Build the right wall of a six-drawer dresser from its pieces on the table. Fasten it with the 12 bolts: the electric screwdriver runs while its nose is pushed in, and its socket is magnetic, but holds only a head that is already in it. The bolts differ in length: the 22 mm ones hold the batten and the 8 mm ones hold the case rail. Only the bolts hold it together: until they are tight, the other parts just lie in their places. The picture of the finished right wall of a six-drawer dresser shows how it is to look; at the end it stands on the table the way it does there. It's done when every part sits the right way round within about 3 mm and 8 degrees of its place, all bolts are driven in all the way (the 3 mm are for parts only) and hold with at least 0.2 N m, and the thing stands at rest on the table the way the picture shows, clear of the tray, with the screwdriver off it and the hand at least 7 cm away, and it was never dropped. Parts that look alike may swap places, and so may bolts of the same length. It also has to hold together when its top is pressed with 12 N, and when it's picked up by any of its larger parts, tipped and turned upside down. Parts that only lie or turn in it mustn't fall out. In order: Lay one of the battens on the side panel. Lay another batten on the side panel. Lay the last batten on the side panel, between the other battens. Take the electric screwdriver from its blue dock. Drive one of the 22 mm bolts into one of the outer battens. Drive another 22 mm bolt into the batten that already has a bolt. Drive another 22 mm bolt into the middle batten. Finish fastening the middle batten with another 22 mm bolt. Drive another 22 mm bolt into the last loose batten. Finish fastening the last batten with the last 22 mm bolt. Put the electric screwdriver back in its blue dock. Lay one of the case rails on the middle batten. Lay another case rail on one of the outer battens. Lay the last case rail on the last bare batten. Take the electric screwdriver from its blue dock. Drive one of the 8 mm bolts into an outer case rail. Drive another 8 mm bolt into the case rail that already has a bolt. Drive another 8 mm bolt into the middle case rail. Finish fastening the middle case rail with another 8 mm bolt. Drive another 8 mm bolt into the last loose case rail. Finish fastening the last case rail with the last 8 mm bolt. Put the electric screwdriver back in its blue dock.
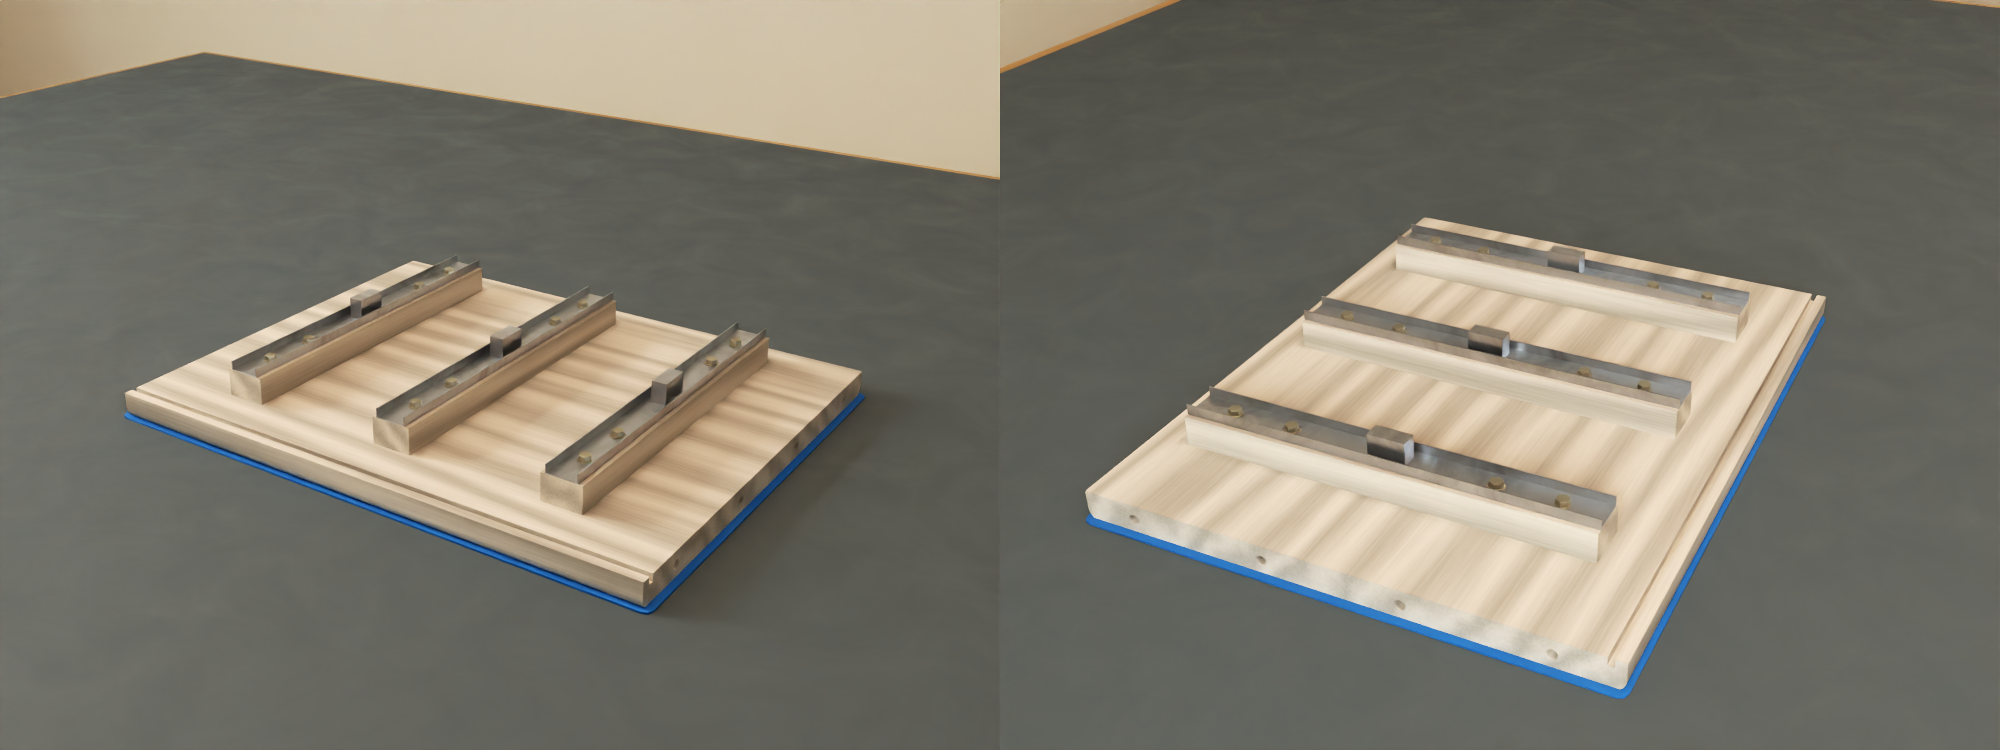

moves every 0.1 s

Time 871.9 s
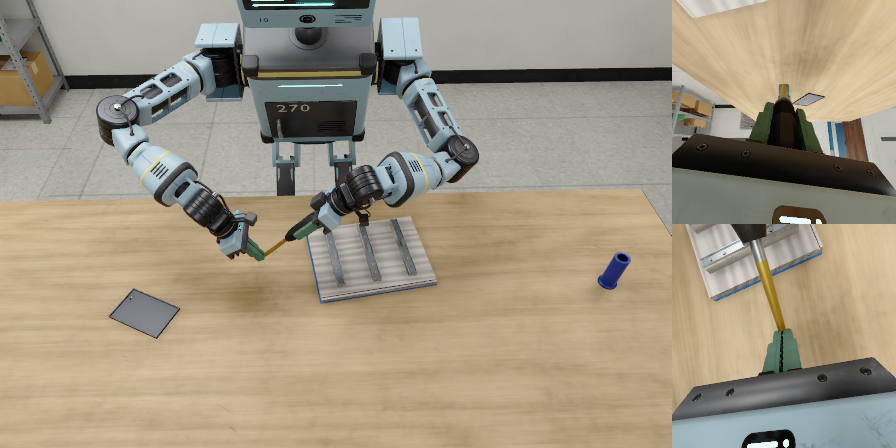C547 R455759464554584502503501400002e370686512 L478734464428570500484483403029e578714510

R500500500500500500507
L500500500
hold
R500500500
hold
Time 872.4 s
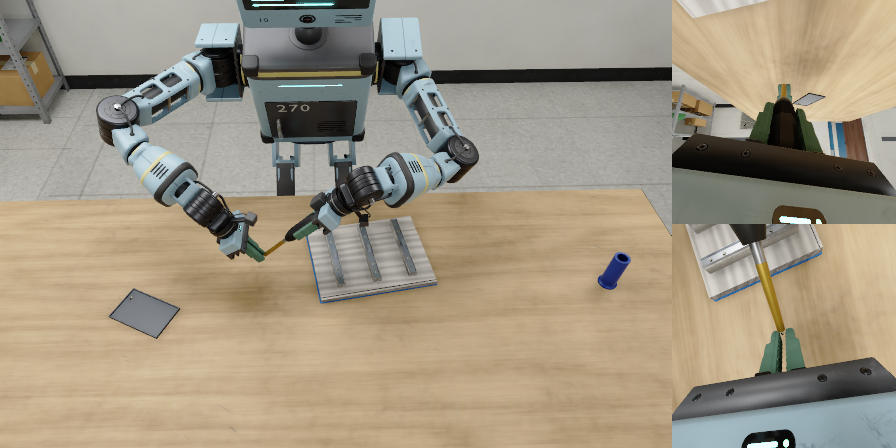C547 R455759464554584502503501400007e370686511 L478734464428569500484483403029e578714510

R496496500
R490489500499499500500
R478487497497495503500 L505495500499501499500
R464494493495490506500 L514488501498503498500
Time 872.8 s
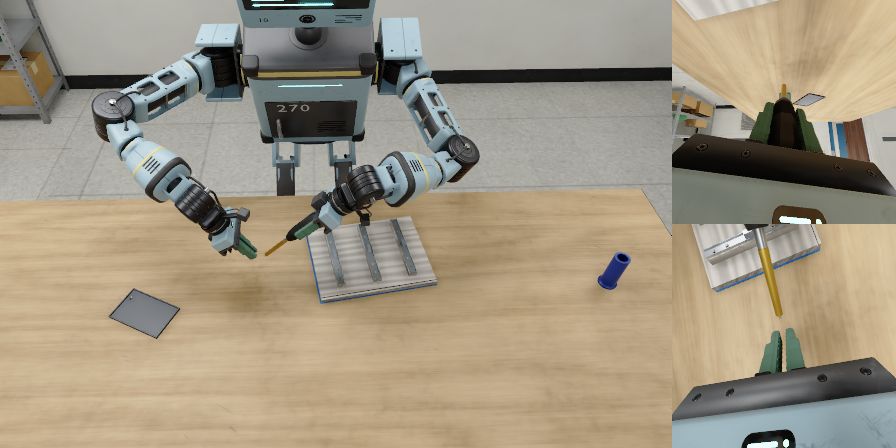C547 R448756463551586502508498400007e367685514 L480733464429570500483483403029e578713510

R453501488493487508500 L527483500494507494500
R449507486493485509500e491499508 L538482500488514489500
R449508485493485509500 L546482499485520485500
R450507485493485510500 L550486497485523483500e516472502
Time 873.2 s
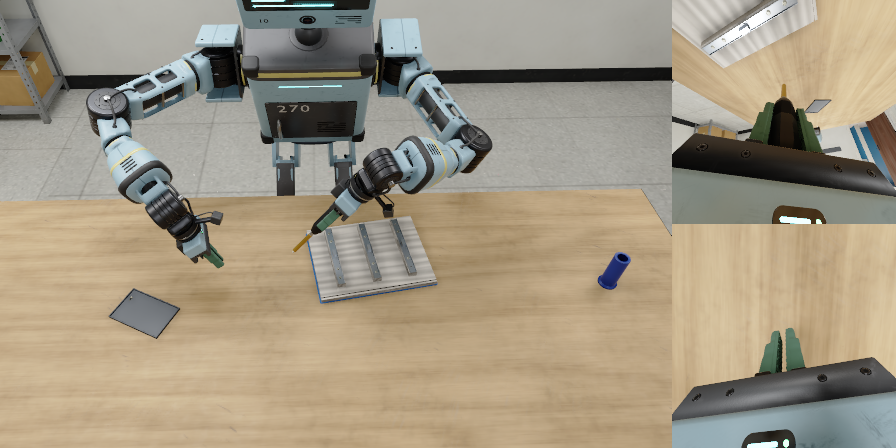C547 R426758457539592503530490405007e363684517 L496726464442582501458472414029e585706510

R451507485493484510500 L553487496486524483500
R452509486494484510500 L555488496487525483500
R452510487495484509500 L555492497488526483500
R450507487495484509500 L553494497490527482500
